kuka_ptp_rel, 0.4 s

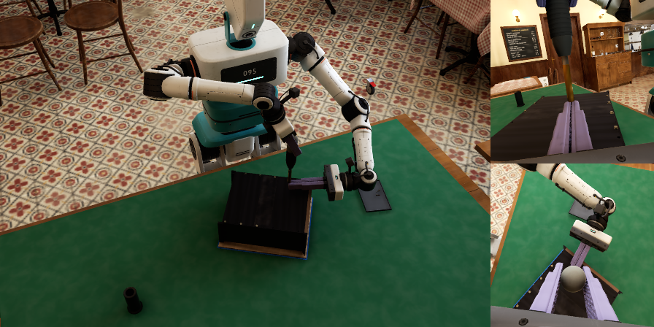R joints 124 21 -108 91 -47 64 150, 448 33 1093, 0 41 -91, 100 1 1, 33. L joints 48 29 -59 59 -35 85 -102, 453 33 922, -33 -94 -4, -94 33 0, 1. Torso joints 359. Base. Camera 1446 -502 2160, -66 24 -71, 36 93 -2

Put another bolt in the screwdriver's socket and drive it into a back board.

R: GRIP(0.8)
L: PTP_REL {A1 0.00, A2 0.07, A3 0.03, A4 0.14, A5 0.01, A6 -0.04, A7 0.08}
L: GRIP(11.6)
